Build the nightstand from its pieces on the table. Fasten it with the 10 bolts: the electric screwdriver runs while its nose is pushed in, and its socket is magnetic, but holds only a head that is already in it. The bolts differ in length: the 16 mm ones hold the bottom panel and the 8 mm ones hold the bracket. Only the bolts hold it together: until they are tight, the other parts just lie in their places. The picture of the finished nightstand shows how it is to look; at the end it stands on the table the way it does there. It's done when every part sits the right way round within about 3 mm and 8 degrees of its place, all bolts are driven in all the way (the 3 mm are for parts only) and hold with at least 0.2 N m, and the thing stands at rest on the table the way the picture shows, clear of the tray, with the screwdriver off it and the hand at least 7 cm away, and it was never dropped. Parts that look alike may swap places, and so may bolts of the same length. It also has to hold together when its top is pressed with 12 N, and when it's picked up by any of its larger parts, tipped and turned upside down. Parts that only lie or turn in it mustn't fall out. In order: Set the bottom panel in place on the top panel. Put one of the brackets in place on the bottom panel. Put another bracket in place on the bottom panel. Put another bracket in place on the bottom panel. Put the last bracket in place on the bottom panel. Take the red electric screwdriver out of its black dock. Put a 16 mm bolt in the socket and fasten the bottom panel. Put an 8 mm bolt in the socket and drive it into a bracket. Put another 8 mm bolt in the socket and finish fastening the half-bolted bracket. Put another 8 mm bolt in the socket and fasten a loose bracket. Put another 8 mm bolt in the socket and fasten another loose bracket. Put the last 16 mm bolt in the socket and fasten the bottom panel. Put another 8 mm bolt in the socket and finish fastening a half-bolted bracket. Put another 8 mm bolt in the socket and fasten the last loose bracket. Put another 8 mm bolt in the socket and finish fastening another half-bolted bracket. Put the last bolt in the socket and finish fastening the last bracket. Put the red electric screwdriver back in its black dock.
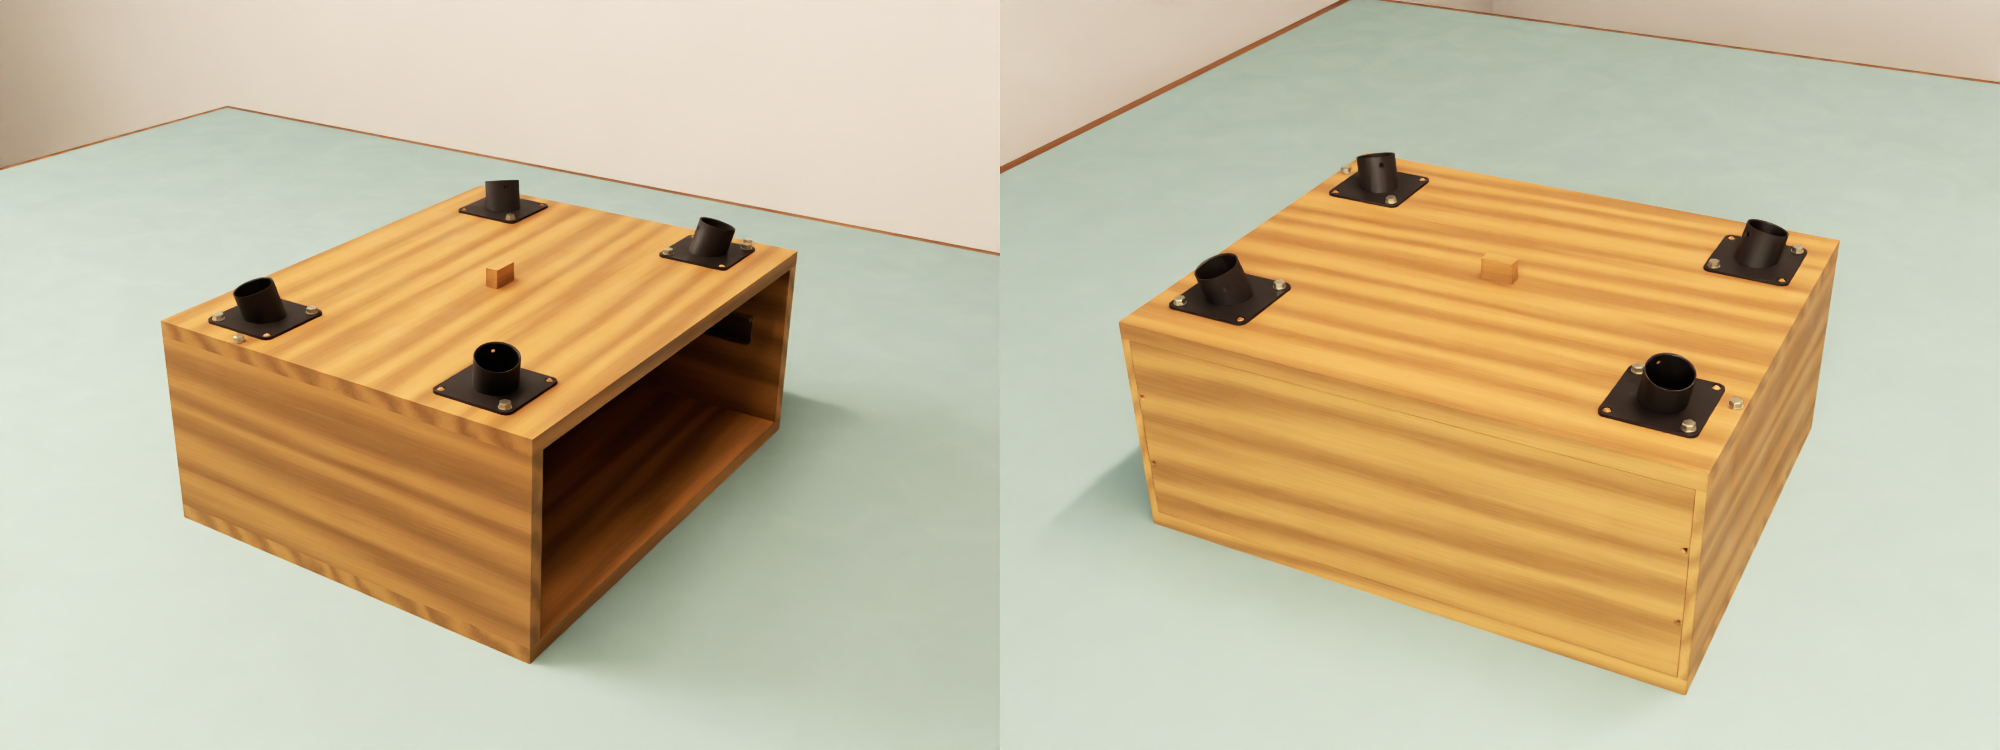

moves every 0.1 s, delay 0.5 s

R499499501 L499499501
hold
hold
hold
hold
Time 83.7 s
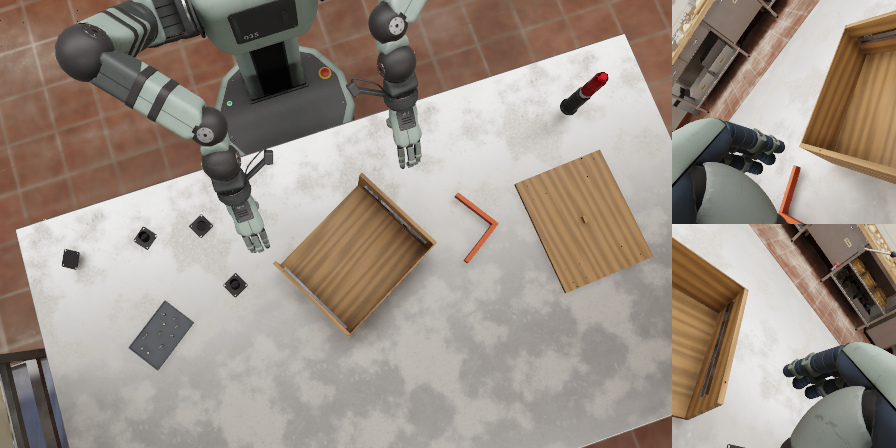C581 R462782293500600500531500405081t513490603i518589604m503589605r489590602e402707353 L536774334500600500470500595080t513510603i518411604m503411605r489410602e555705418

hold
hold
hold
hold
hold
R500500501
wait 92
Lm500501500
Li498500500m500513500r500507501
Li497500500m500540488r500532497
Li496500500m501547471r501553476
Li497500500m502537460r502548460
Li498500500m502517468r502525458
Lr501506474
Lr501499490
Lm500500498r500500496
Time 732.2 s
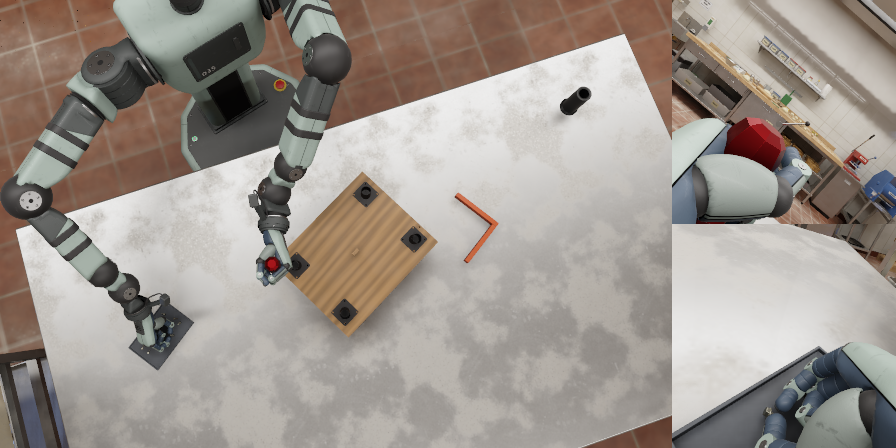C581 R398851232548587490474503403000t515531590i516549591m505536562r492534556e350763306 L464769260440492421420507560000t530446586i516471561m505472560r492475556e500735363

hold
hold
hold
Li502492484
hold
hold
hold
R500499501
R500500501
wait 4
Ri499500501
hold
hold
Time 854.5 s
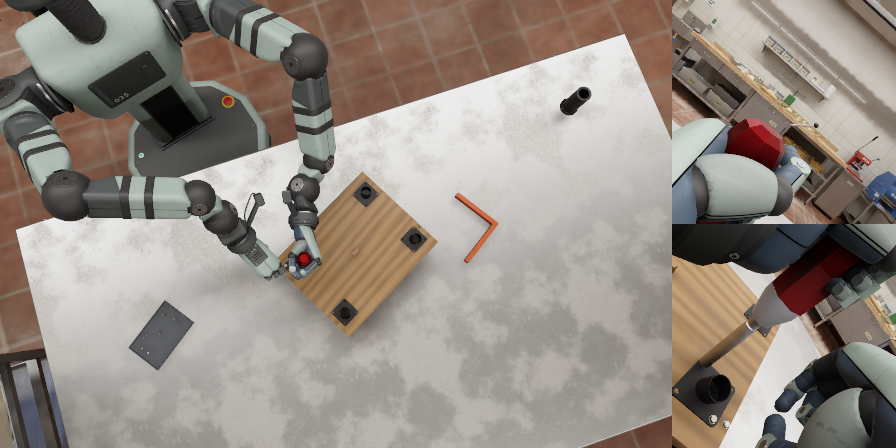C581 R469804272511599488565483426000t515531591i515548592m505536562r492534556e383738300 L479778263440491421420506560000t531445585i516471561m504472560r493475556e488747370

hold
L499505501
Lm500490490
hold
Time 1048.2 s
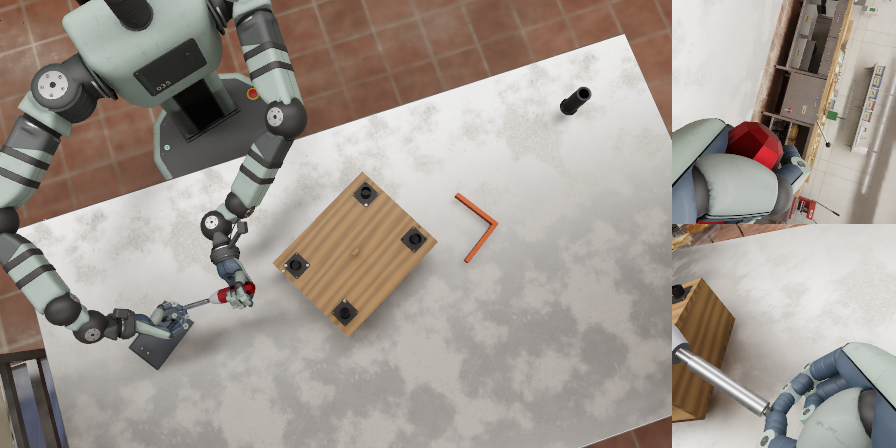C581 R416814249565541564551539424000t515533590i516544592m506537556r492535550e330768295 L452786249499436423446435554000t531445585i517471560m505472560r493475556e477773349

R501498501507495508500
R500498502499499505500
R500498503491504502500 Lm501490489
R498498504486507499500 Lr500490487
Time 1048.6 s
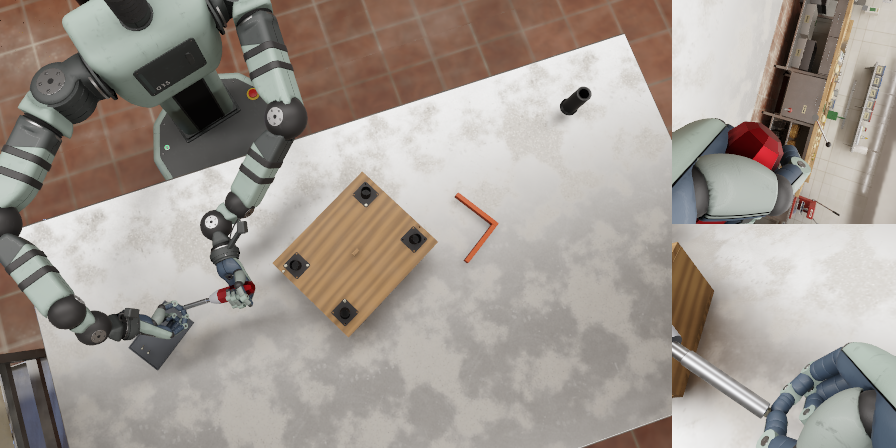C581 R416813249554552566545549425000t515533590i516544592m506537556r492535550e336762292 L452786249499436423446435554000t531445585i516471560m504472560r492475556e477773349

R498497504483508498500
R500497503483508499500 Lt497495497
R501498503485507499500
R501498502492504501500
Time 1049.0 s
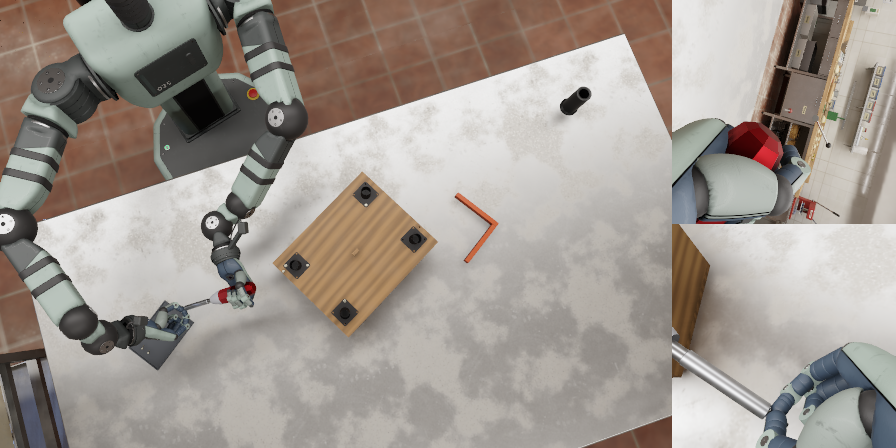C581 R416813249546554570542556429000t515533590i516544592m506537556r492535550e346757289 L452786248499436423446435554000t531445585i516471560m504472560r492475556e477773349

R501498502500501504500
R501498501505498507500 Lm500490489
R501498501507496507500
R499499501506497504500
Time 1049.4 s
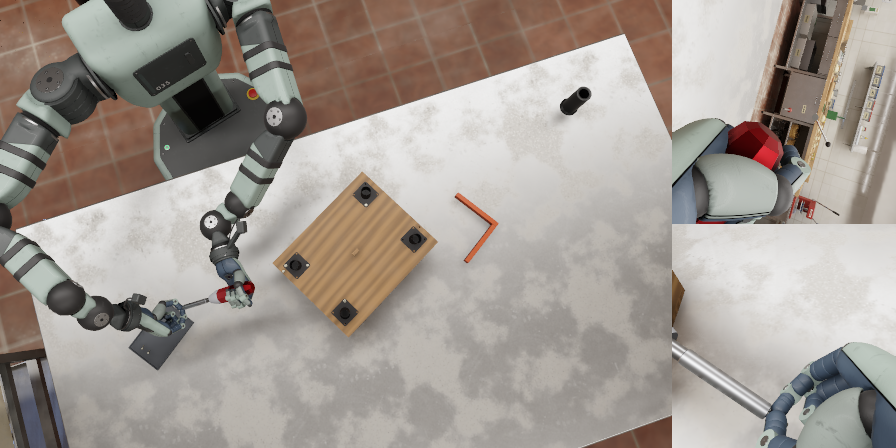C581 R415813249554568550533537413000t515533590i516544592m506537556r492535550e332759294 L451786249499436423446435554000t531445585i517471560m505472560r493475556e477773349

R496501500503499502500
R492502500
R490503500 Li501491485
R492503500 Lr499490488
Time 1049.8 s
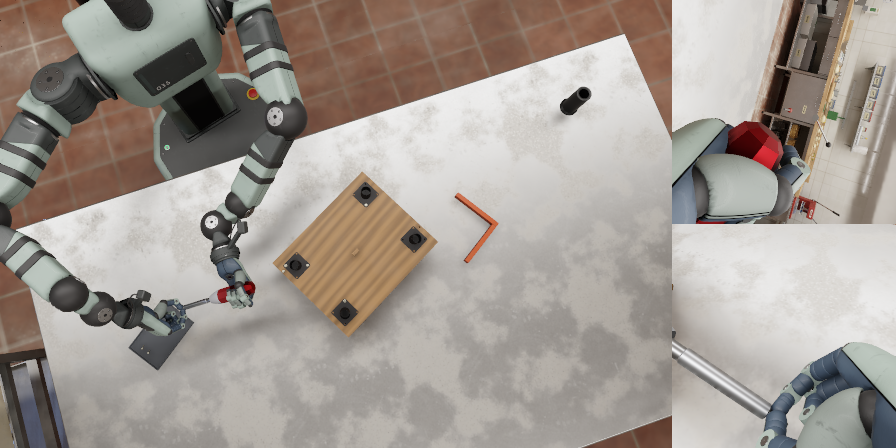C581 R415813249550571550531540413000t515533590i516544592m506537556r492535550e333758294 L452786249499436423446435554000t530445585i517471560m505472560r493475556e477773349

R495502500
R498501501t499502499i500497498 Lm499490490
hold
hold
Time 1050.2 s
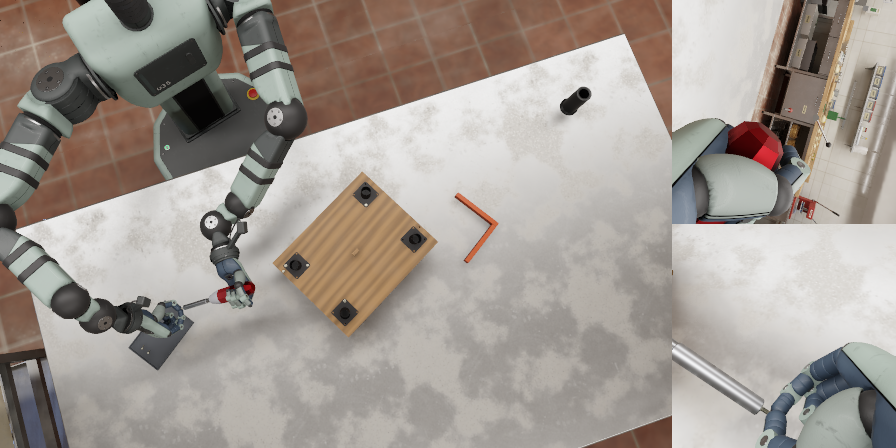C581 R413814249547570554531544416000t515533590i516544592m506537556r492535550e336756293 L451786249500436423446435554000t530445585i516471560m505472560r493475556e477773349

hold
hold
R500499501
Lm501490489
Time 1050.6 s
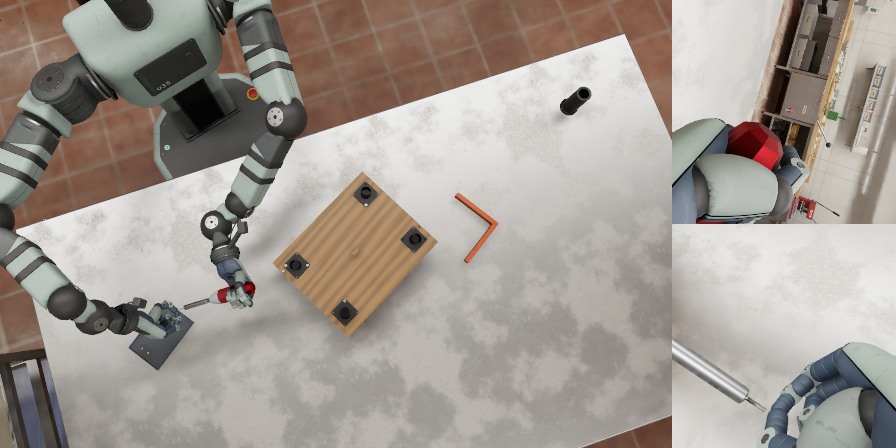C581 R411815248547570554531544416000t515535590i516543592m506537556r492535550e335757293 L452786249500436423446435554000t530445585i516471560m504472560r493475556e477773349

R500499502
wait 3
Lt499495497
hold
hold
Li502492485
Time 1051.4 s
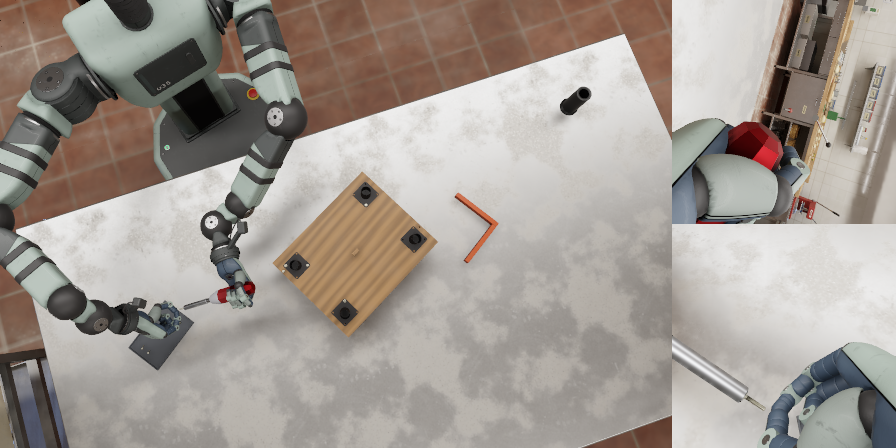C581 R411815248547570554531544416000t515535590i516543592m506537556r492535550e335757293 L452786249499436423446435554000t531445585i516471560m505472560r493475556e477773349

hold
hold
hold
hold
hold
hold
hold
hold
hold
Lm500490490
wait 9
R498498500t500501500i500500499m500500502r500500502 L501497502t498494497
R496497499t500498501i500503500m500501503r500499504 L502495502m499490489
R495496498t500496501i500505500m500500503r500499505 L504489503501500498500
R495495498r500499504 L506481504501500496500
R496496499m500500504 L509470505501501494500
R498497500 L510463505501502491500
L511456505502502489500m500490489
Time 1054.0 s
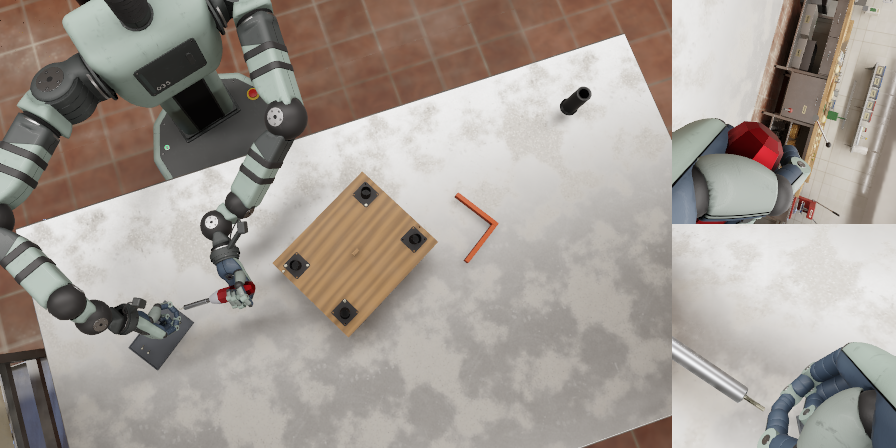C581 R411815248547570554531544416000t515535590i516543592m506536556r492535550e335757293 L452786249499436423446435554000t531445585i516471560m505472560r493475556e477773349

R504498503499499500500 L512455506502502488500
R512498506496497500500 L517460509502502486500t497494497m501490489
R523496509493495501500e511502496 L523468512503502484500
R535495513490492502500 L532478516503503482500e525472524
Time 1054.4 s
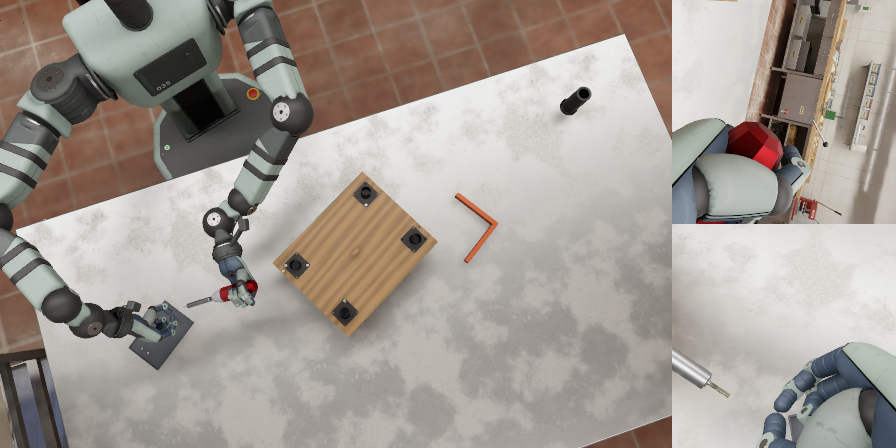C581 R409814247547570554531544416000t515532591i516548592m506537559r492533555e334756293 L453781249497437422443437553000t531445586i516471560m504472560r493475556e482768350

R544494516488490502500 L539486519503503479500
R549492518486488502500 L545491521504503477500
R550493519485488502500 L546496522504503477500
R551493519485488501500e535495493 L546497522504504477500t498494496
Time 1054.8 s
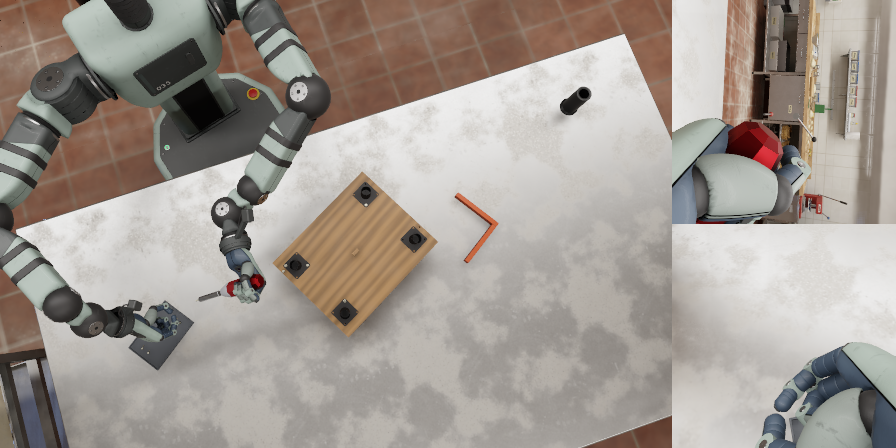C581 R411813247546571553533542415000t515531591i516548592m506537562r492533555e335756293 L459762251482442421433448554000t531445586i516471560m504472560r493475556e491757356

R551493519486488501500 L545498522504504477500i501491485
R551494519486488502500 L544497522504503477500
R552493519485488502500 L543497521504503479500
R552493520485488502500 L538497519503503482500
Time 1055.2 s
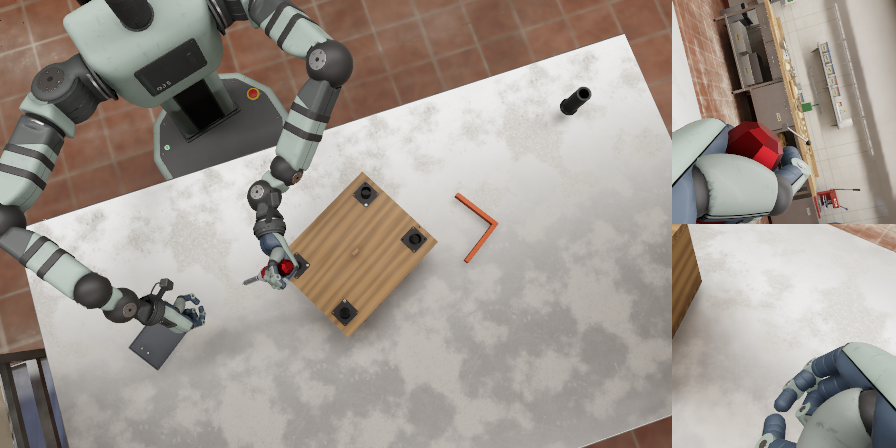C581 R428812252536581546544529415000t515531591i516548592m506537562r492533555e343754291 L474756258462454419423468554000t530445586i516471560m505472560r493475556e502744367

R551494520485488501500e547496505 L530498515502502486500
R550494519485488501500 L520497510501501491500
R549494519485488502500 L511498506501501495500
R549493519485488502500 L504498503501500498500
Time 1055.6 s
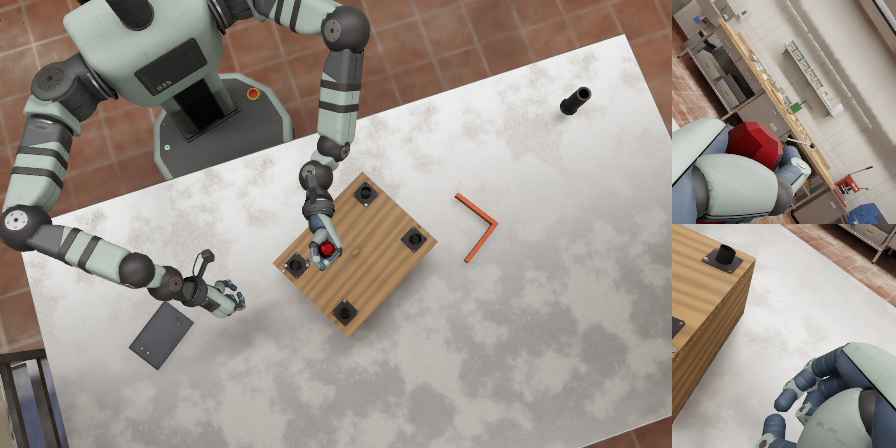C581 R450810259527590534558513420000t515531591i516548592m506537562r492533555e359751289 L493756267446475420418492557000t530445586i516471560m505472560r493475556e509737380

R548494519485489501500
R544495517487490501500
R536495514489491501500e535505519 Lm500490490
R525496510492493500500
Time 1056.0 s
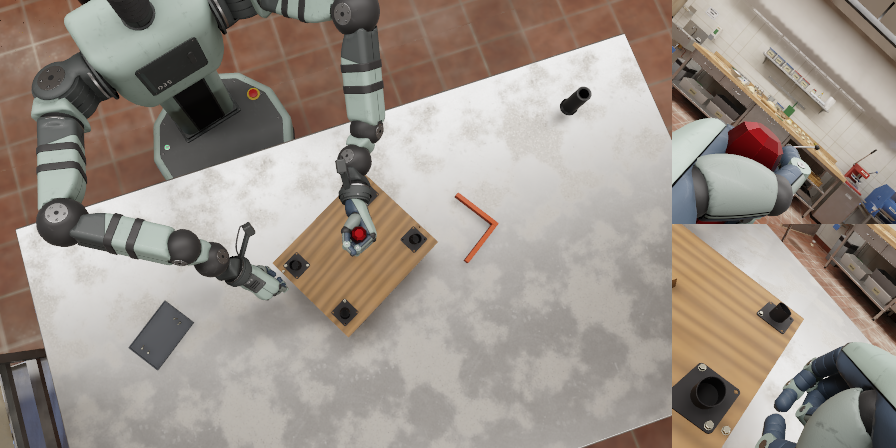C581 R472808267519597517572498431000t515531591i516548592m506537562r492533555e378747291 L507756273440489421420507560000t530445586i516471560m505472560r493475556e513735387

R513498506495496500500
R504498503
Li502491485
hold
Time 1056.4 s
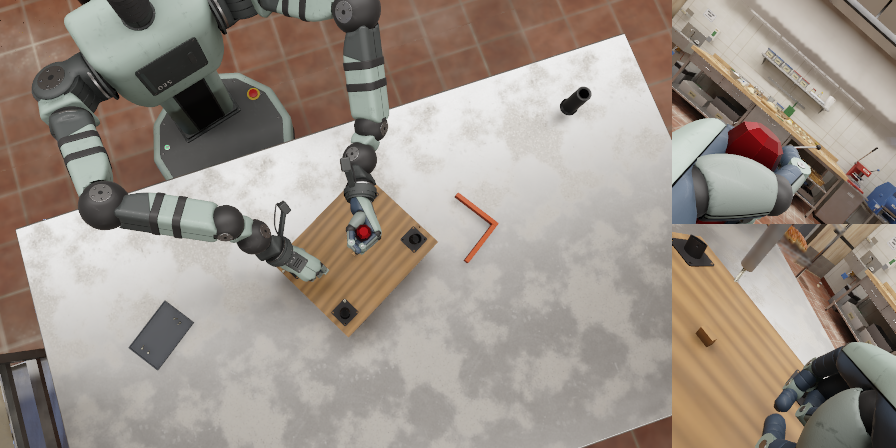C581 R491806273515599501582488444000t515531591i516548592m506537562r492533555e398745299 L509756273440490421420508560000t530445586i516471560m505472560r493475556e513735388

R498499500 Lt498495496
hold
hold
hold
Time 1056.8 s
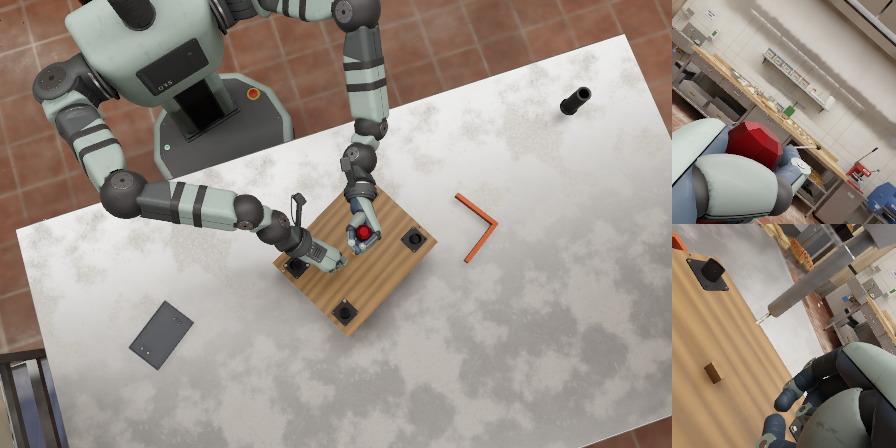C581 R501805276514599492587484453000t515531591i516548592m506537562r492533555e405746303 L509756273440490421420508560000t530445586i516471560m505472560r493475556e513735388

B501505500
B504517500
B508531500
Lm499490489 B512543501
B514550501
Lt498496498 B514553501
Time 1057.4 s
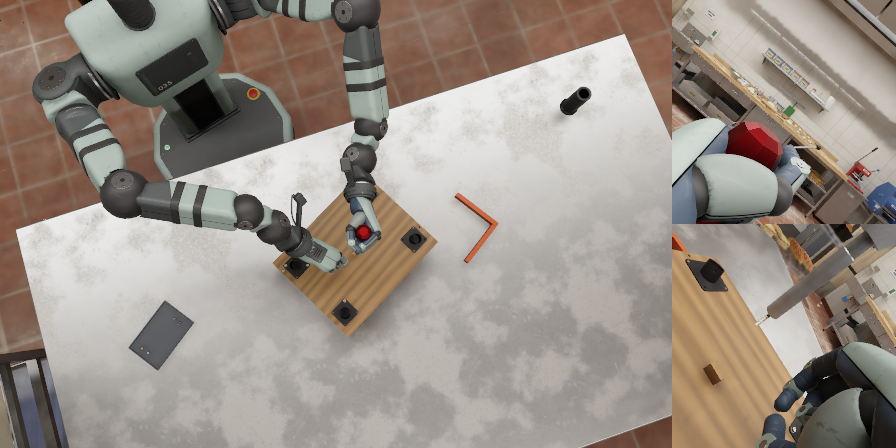C581 R501805276514599492586484452000t515531591i516548592m506537562r492533555e405746303 L509756273440490421420508560000t530445585i516471560m505472560r493475556e513735388

B513550500
B511542500
B508531500
Lm500490490 B504516500
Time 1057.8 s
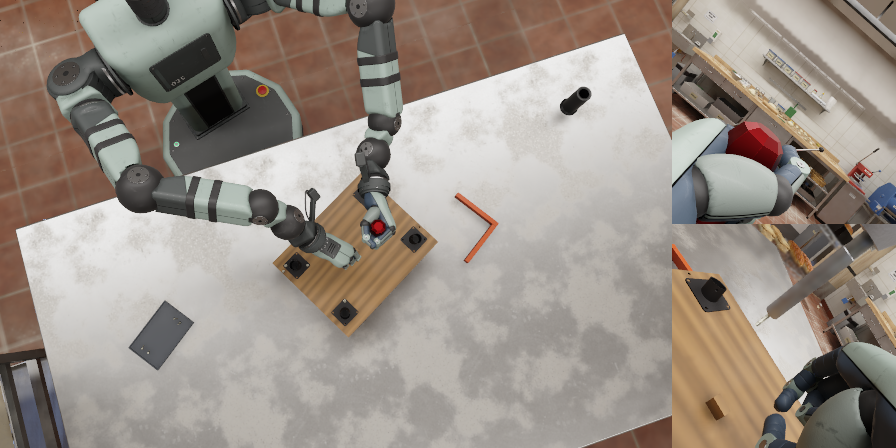C581 R508804278515599492586483452000t515531591i516548592m506537562r492533555e416746307 L515755276440490421420508560000t530445585i516471560m505472560r493475556e524735392

hold
hold
Lm501490489
hold
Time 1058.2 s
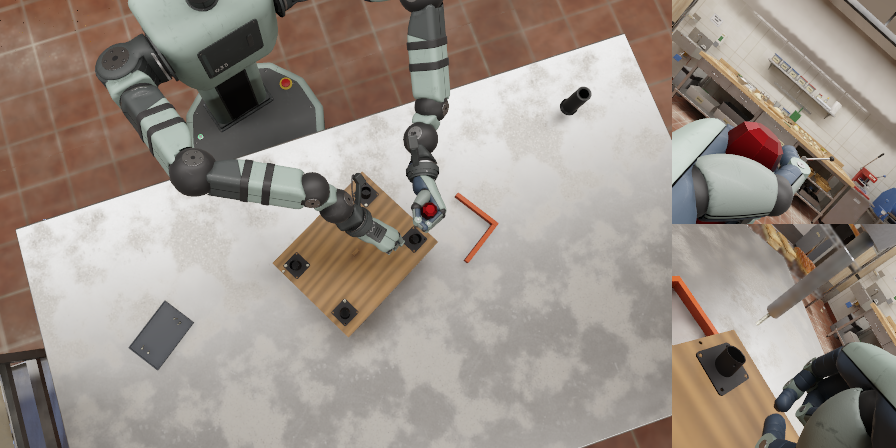C581 R534805287514599492587484453000t515531591i516548592m506537562r492533555e437746313 L542756285440490421420508560000t530445585i516471560m504472560r492475556e545735399

hold
Lt498496498
hold
hold
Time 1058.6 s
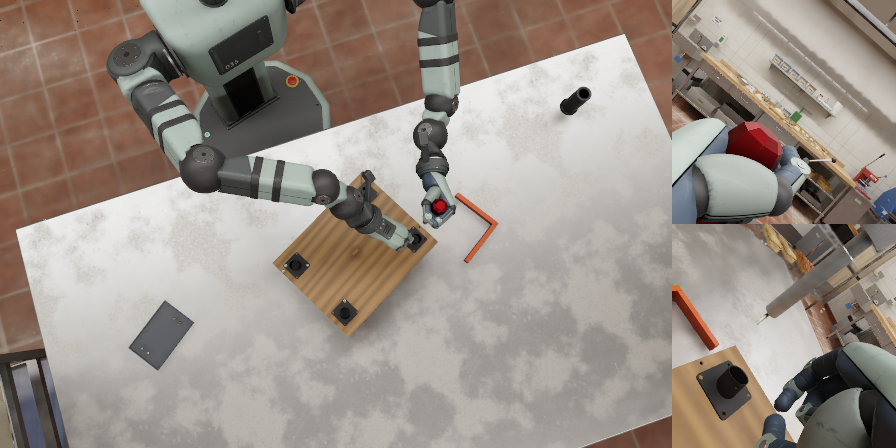C581 R537805288514599492586484452000t515531591i516548592m506537562r492533555e440746314 L545756285440490421420508560000t530445585i516471560m504472560r492475556e549735400

hold
hold
hold
hold
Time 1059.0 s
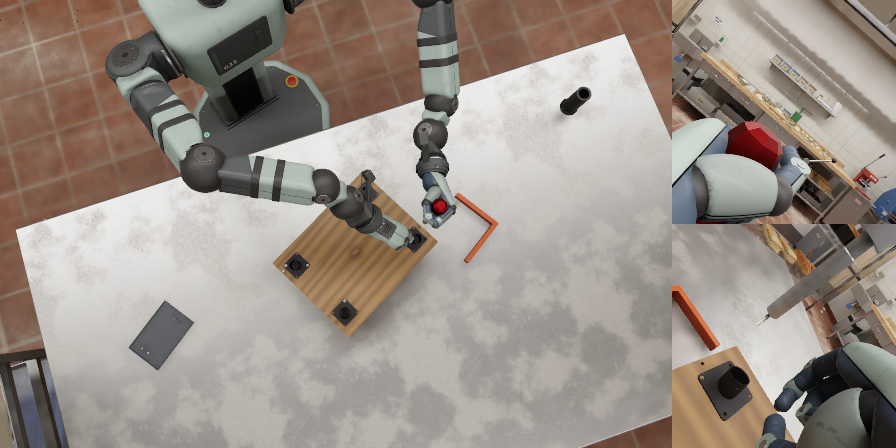C581 R537805288514599492587484453000t515531591i516548592m506537562r492533555e441746315 L545756286440490421420508560000t530445585i516471560m505472560r493475556e549735400

hold
hold
hold
Lm500490490
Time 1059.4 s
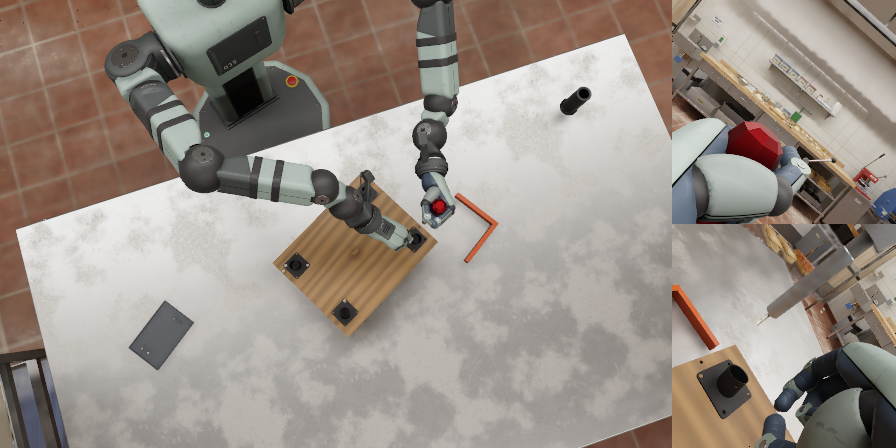C581 R537805288514599492586484452000t515531591i516548592m506537562r492533555e441746314 L545756285440490421420508560000t530445585i516471560m505472560r493475556e549735400

L498501501
L498506501
L499513501
L499519500m499490489
L499524500
L499523500
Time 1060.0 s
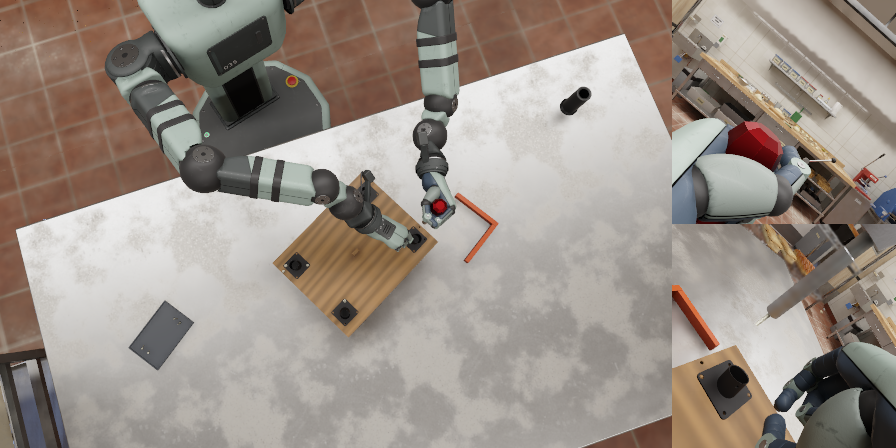C581 R537805288514599492586484452000t515531591i516548592m506537562r492533555e441746314 L545756285440490421420508560000t530445585i516471560m505472560r493475556e549735400

L498520501
L498514501
L498509501
L498506500
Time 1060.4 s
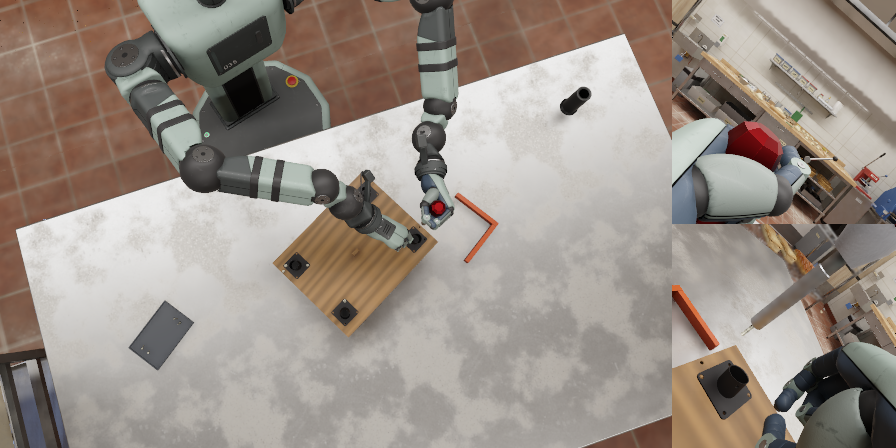C581 R537805288514599492586484452000t515531591i516548592m506537562r492533555e441746314 L545761285440490421420508560000t530445585i516471560m505472560r493475556e550738398

L498503500m500490489
hold
hold
L498498501m501490490
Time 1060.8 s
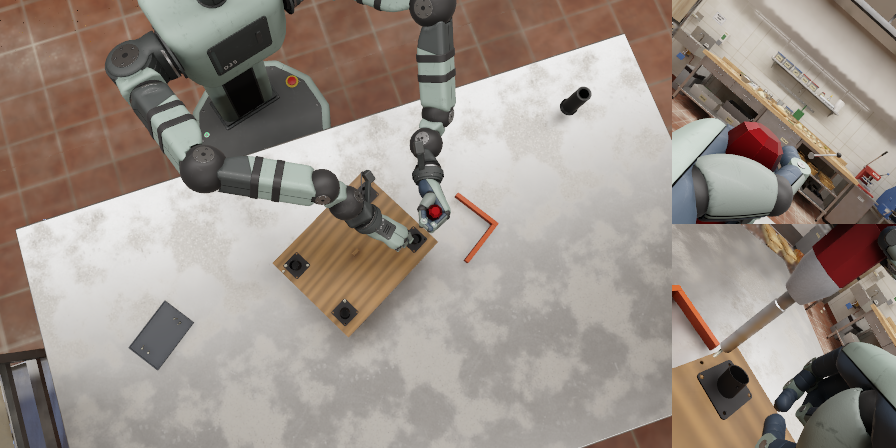C581 R537805288514599492586484452000t515531591i516548592m506537562r492533555e441746314 L545770285440490421420508560000t530445585i516471560m504472560r492475556e550744395

hold
hold
hold
Lr500490487
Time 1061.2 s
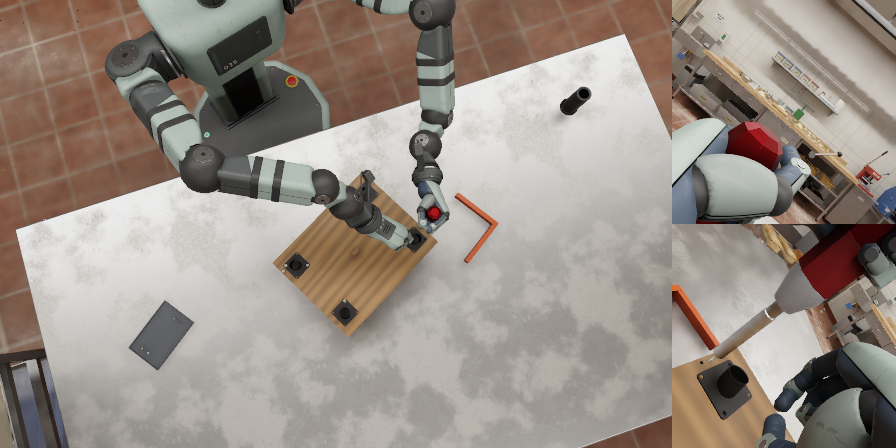C581 R537805288514599492586484452000t515531591i516548592m506537562r492533555e441746314 L545773285440490421420508560000t530445585i516471560m504472560r492475556e551746395

hold
hold
Lm500490489
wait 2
Lt499495497r499490487
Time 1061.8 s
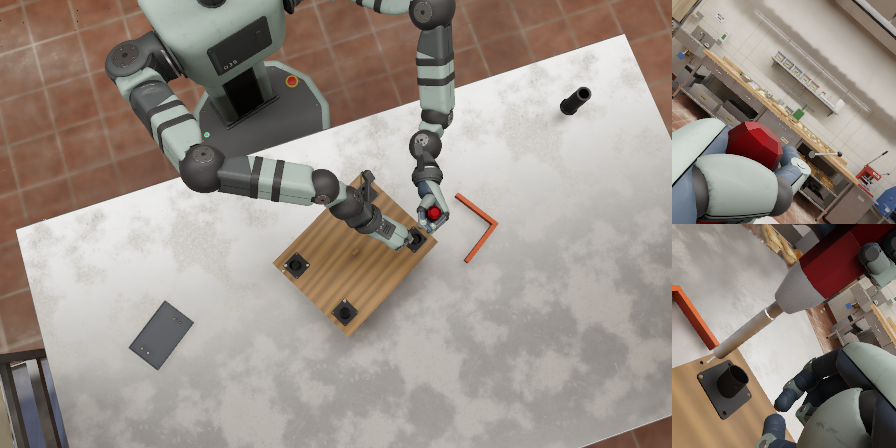C581 R537805288514599492586484452000t515531591i516548592m506537562r492533555e441746314 L545772285440490421420508560000t530445585i516471560m505472560r493475556e551745395

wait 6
Lm499490489
hold
hold
Lt498495497
hold
hold
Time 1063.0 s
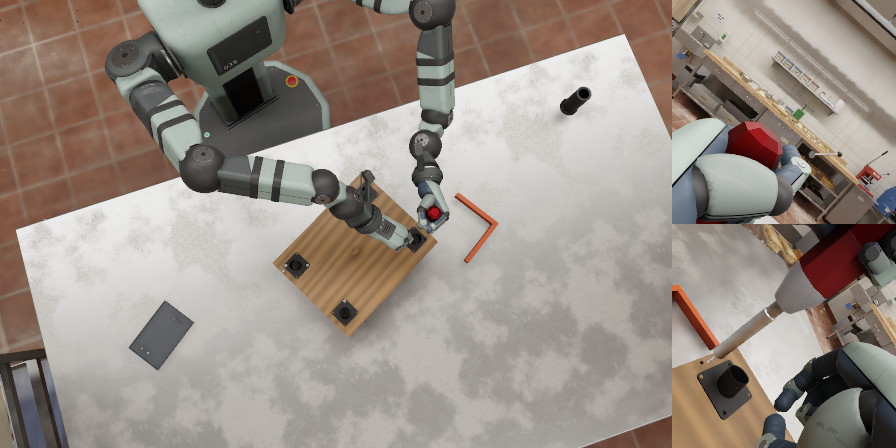C581 R537805288514599492586484452000t515531591i516548592m506537562r492533555e441746314 L545772285440490421420508560000t531445585i516471560m505472560r493475556e551745395

hold
hold
Lm500490490
Lr499490488
hold
Lm501490490
Lt497495497
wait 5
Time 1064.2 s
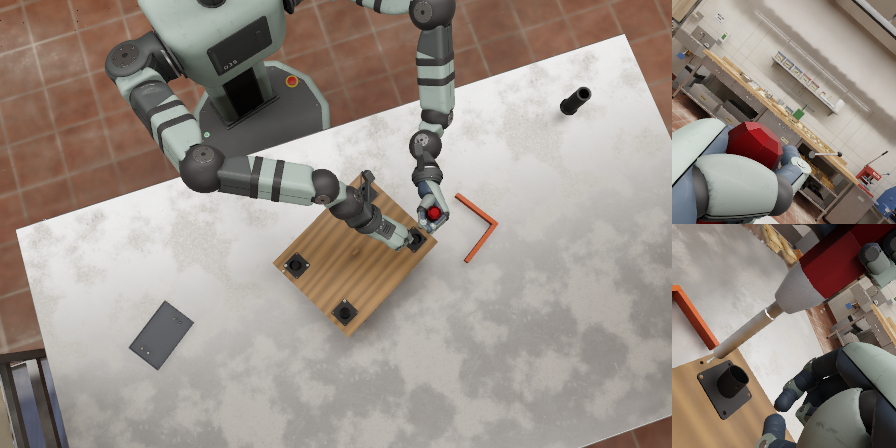C581 R537805288514599492586484452000t515531591i516548592m506537562r492533555e441746314 L545772285440490421420508560000t531445585i516471560m505472560r493475556e551745395

Lm500490489
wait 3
L498499502
hold
L499499503
L499499502t498495497m499490489
L499501502
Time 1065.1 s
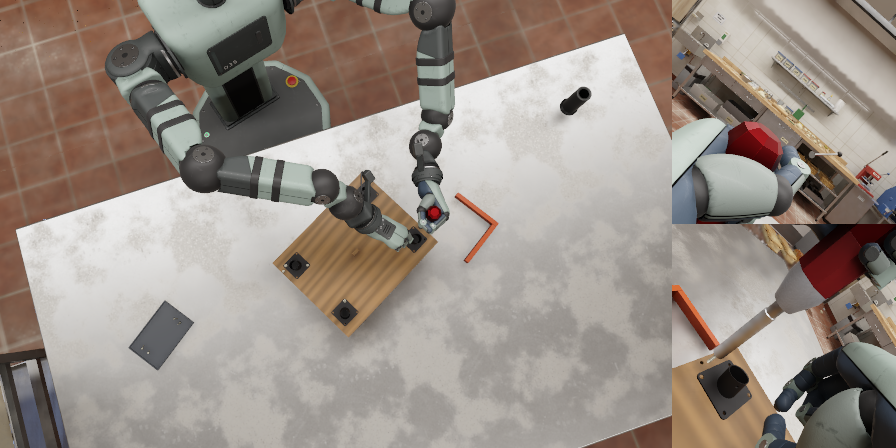C581 R537805288514599492586484452000t515531591i516548592m506537562r492533555e441746314 L545772285440490421420508560000t530445585i516471560m505472560r493475556e551745395

L498502501
L498503501
L498502501
hold
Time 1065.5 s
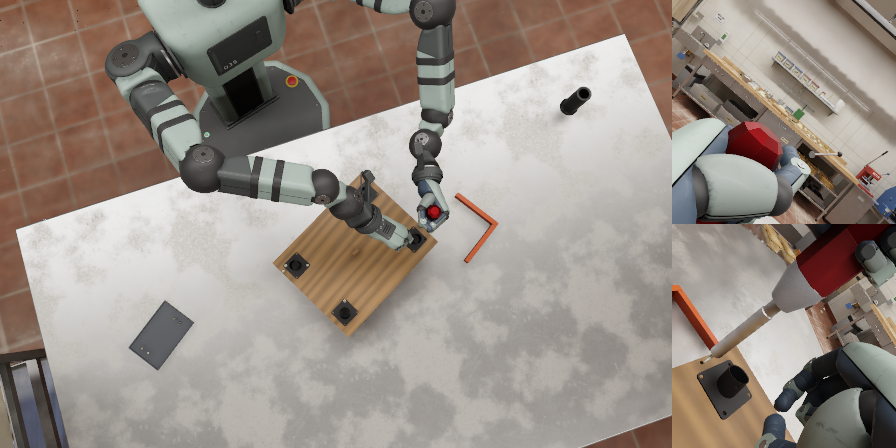C581 R537805288514599492586484452000t515531591i516548592m506537562r492533555e441746314 L545773286440490421420508560000t530445585i516471560m505472560r493475556e551745395

L498499500
hold
L498499501m501490490
hold
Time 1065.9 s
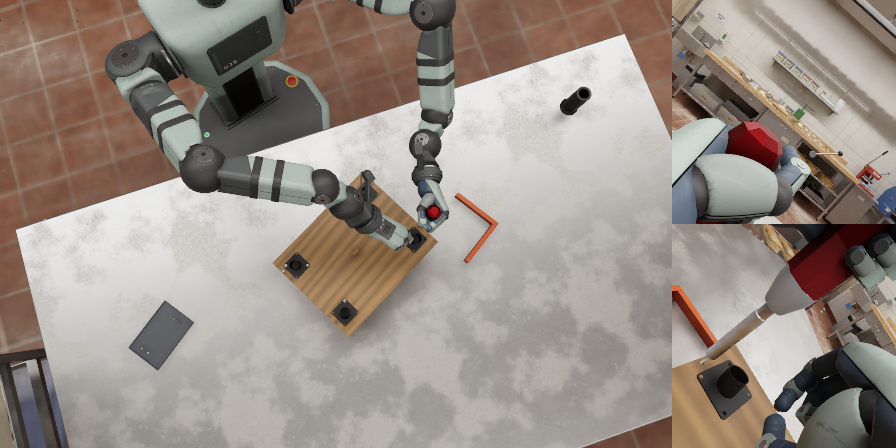C581 R537805288514599492586484452000t515531591i516548592m506537562r492533555e441746314 L545774286440490421420508560000t530445585i516471560m504472560r492475556e551746395

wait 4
Lt499495497
L498499501m500490489
L498500501
L498502501
L498502500
L498501500
L498500501
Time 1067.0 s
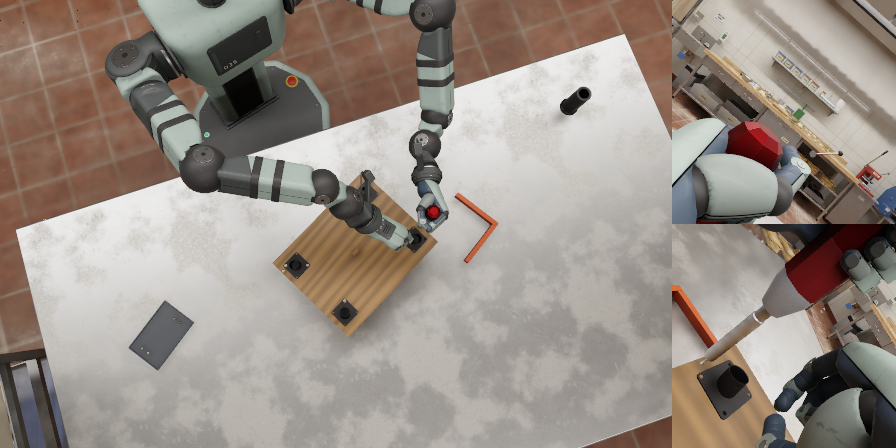C581 R537805288514599492586484452000t515531591i516548592m506537562r492533555e441746314 L545775286440490421420508560000t531445585i516471560m505472560r493475556e551747395

hold
Lt498495497
Lm499490489
hold
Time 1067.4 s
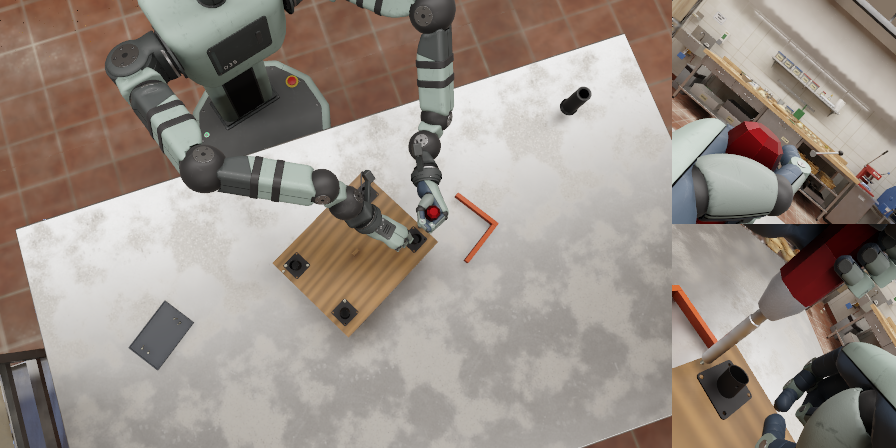C581 R537805288514599492586484452000t515531591i516548592m506537562r492533555e441746314 L545776286440490421420508560000t531445585i516471560m505472560r493475556e551748394

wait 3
L499500501
L499503501
L498505500m500490489
L498506500
L499506500
hold
Lm501490490
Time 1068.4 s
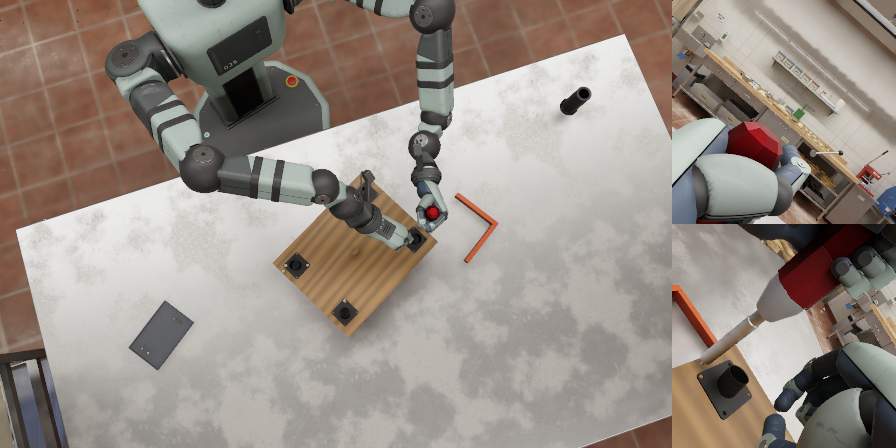C581 R537805288514599492586484452000t515531591i516548592m506537562r492533555e441746314 L545776286440490421420508560000t531445585i516471560m504472560r492475556e551748394

Lt497495497
hold
hold
hold
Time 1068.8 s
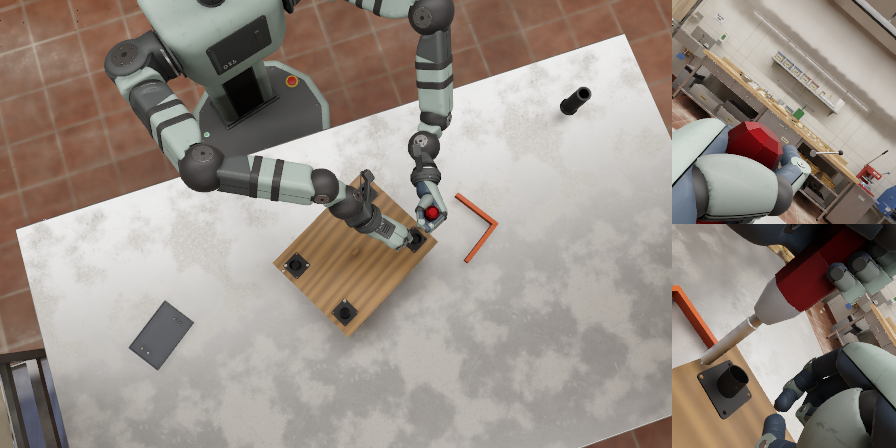C581 R537804288514599492586484452000t515531591i516548592m506537562r492533555e441746315 L545777286440490421420509560000t531445585i516471560m504472560r493475556e551749394

L499505501
hold
Lm499490489
hold
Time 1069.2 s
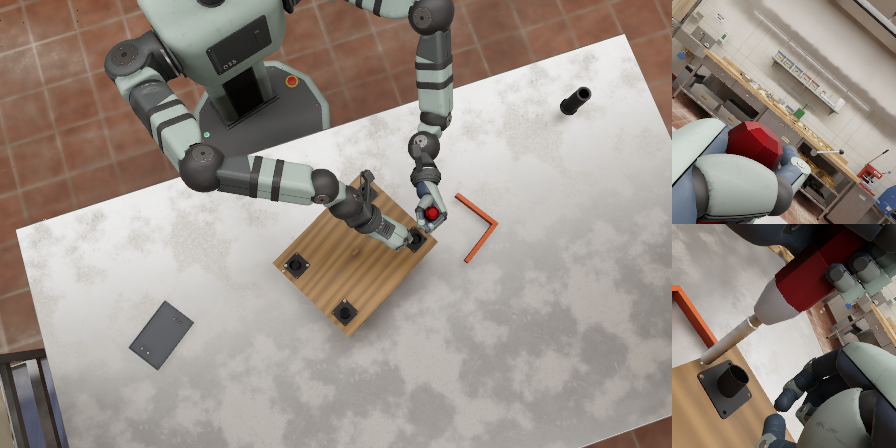C581 R537804288514599492586484452000t515531591i516548592m506537562r492533555e441746315 L545777286440490421420509560000t531445585i516471560m505472560r493475556e551749393

L500505501r499490487
hold
hold
L499505501
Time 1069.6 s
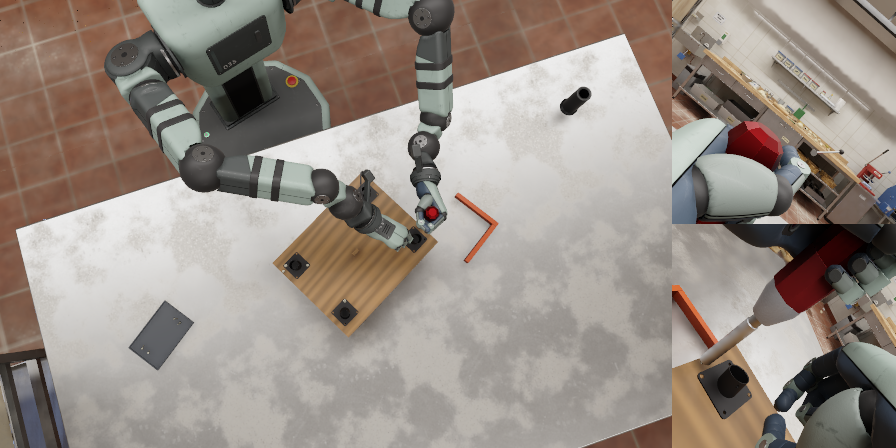C581 R537804288514599492586484452000t515531591i516548592m506537562r492533555e441746315 L545777286440491421420509560000t530445585i516471560m505472560r493475556e551749393

hold
hold
L500506501t498495497m500490489
hold
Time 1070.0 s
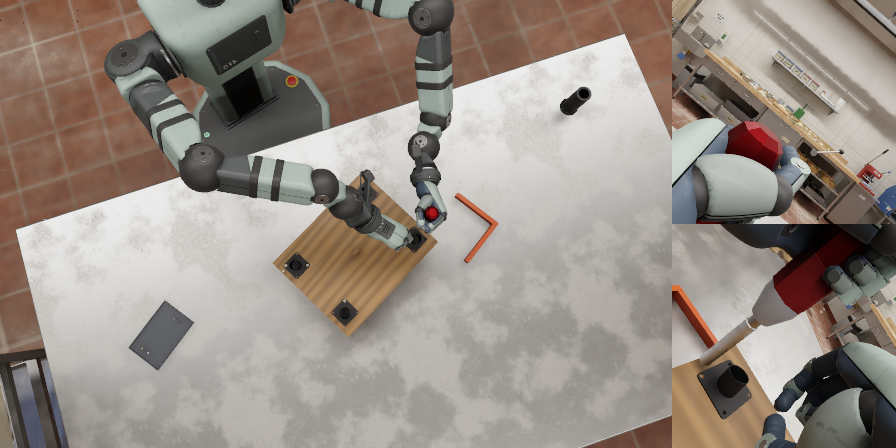C581 R537804288514599492586484452000t515531591i516548592m506537562r492533555e441746315 L545778286440490421420509560000t530445585i516471560m504472560r493475556e551749393

hold
hold
hold
hold
